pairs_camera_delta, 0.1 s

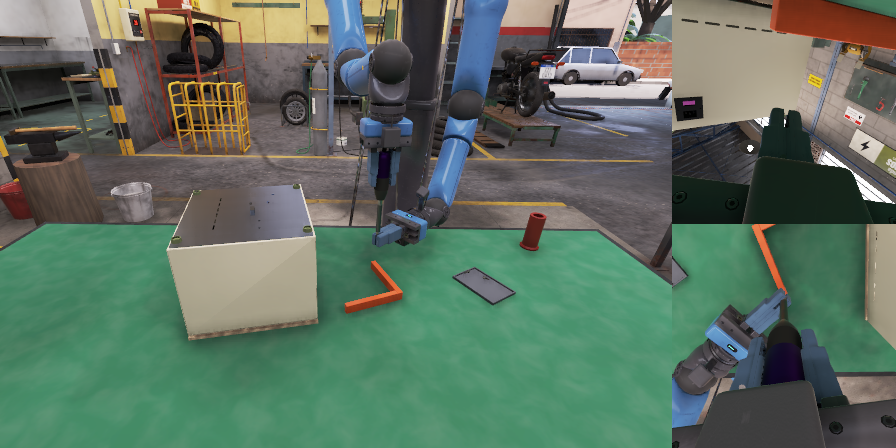R 97 -96 726, -1 89 46, -99 7 -15, 31. L 100 35 797, -75 30 -59, 66 35 -67, 3. Base. Camera 492, 1 -89 -46

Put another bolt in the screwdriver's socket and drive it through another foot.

R: position x=-2 y=+4 z=+1 grip=-10 | L: position x=+0 y=-1 z=+0 rotation rx=-0.1 ry=+0.0 rz=+0.1 grip=+3 | base forward=+0 left=+0 turn_left=+0.0
